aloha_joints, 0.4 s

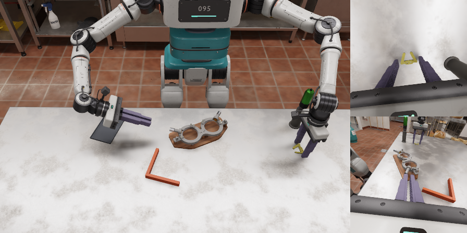R joints 45 59 -57 74 -41 74 -96, 476 -229 102, 2 91 -41, 100 -2 0, 8. L joints 90 46 -115 65 -79 69 -67, 552 390 17, 0 1 -100, -100 -10 0, 61. Torso joints 326. Base. Camera 1245 -138 984, -67 2 -74, 2 100 0
[1.578, 0.802, -2.000, 1.134, -1.382, 1.199, -1.175, 0.47, 0.787, 1.035, -0.988, 1.300, -0.711, 1.297, -1.682, 0.06, 0.326, 0.000, 0.000, 0.000]

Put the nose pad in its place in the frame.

[1.578, 0.802, -2.000, 1.135, -1.382, 1.199, -1.175, 0.43, 0.787, 1.035, -0.988, 1.299, -0.711, 1.298, -1.682, 0.07, 0.326, 0.000, 0.000, 0.000]
